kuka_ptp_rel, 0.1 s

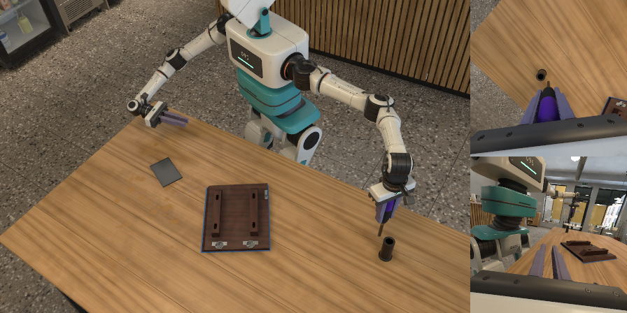R joints 50 37 -65 50 145 -107 66, 400 -161 141, -50 86 -7, 87 50 1, 17. L joints 85 102 -72 56 -96 102 -152, 195 773 245, 0 -2 -100, 97 -26 1, 31. Torso joints 372. Base. Camera 974 1223 1479, -34 -59 -74, -80 59 -10

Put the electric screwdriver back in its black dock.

R: PTP_REL {A1 0.01, A2 -0.04, A3 -0.01, A4 -0.08, A5 -0.01, A6 -0.04, A7 -0.02}
L: PTP_REL {A1 -0.33, A2 -0.84, A3 1.29, A4 -3.14, A5 -1.36, A6 0.21, A7 -1.59}
L: GRIP(23.6)
